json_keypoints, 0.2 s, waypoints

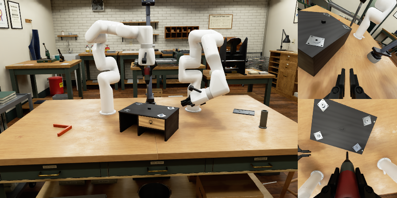R 301 -32 346, 1 0 -100, -21 -98 0, 36. L 333 209 148, -29 -86 -43, -90 10 41, 10. Camera 1756 -84 585, -96 4 -27, 5 100 -1
{"right": {"points": [299.6, -31.5, 465.5, 307.1, -4.4, 345.6, 295.6, -58.8, 345.4]}, "left": {"points": [368.4, 312.1, 199.3, 319.8, 211.0, 154.3, 346.9, 207.9, 141.9]}}

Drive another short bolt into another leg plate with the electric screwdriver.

{"right": {"points": [317.6, -72.5, 465.5, 321.6, -62.8, 345.5, 317.4, -82.4, 345.5]}, "left": {"points": [388.0, 357.6, 197.4, 343.7, 257.0, 146.9, 367.7, 259.7, 129.2]}}
